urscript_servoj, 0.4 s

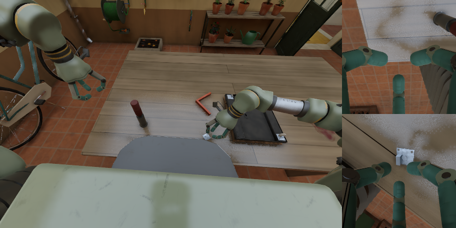R joints 72 57 -94 121 -110 79 -52, 342 -191 819, -21 34 -92, -5 -94 -34, 26, tips 0 -21 146, 19 11 147, -18 11 147. L joints 125 66 -116 120 -109 107 -46, 391 342 1023, 0 0 -100, 46 -89 0, 34, tips 0 25 133, 21 -13 132, -22 -13 132. Torso joints 348. Base. Camera 94 5 1368, 53 4 -85, 7 -100 0
servoj([1.2506, 0.9960, -1.6374, 2.1114, -1.9212, 1.3707, -0.9039]) # right
rq_move(208) # right
set_thumb([0.000, -0.021, 0.146]) # right
set_index([0.019, 0.011, 0.147]) # right
set_middle([-0.018, 0.011, 0.147]) # right
servoj([2.1801, 1.1539, -2.0300, 2.0971, -1.9079, 1.8698, -0.8024]) # left
rq_move(193) # left
set_thumb([0.000, 0.025, 0.133]) # left
set_index([0.021, -0.013, 0.132]) # left
set_middle([-0.022, -0.013, 0.132]) # left
set_torso([0.348])
set_base([0.000, 0.000, 0.0000])

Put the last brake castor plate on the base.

servoj([1.3825, 0.7768, -1.8534, 2.3203, -2.3849, 1.5619, -0.8752]) # right
rq_move(202) # right
set_thumb([0.000, -0.023, 0.146]) # right
set_index([0.020, 0.012, 0.147]) # right
set_middle([-0.020, 0.012, 0.147]) # right
rq_move(194) # left
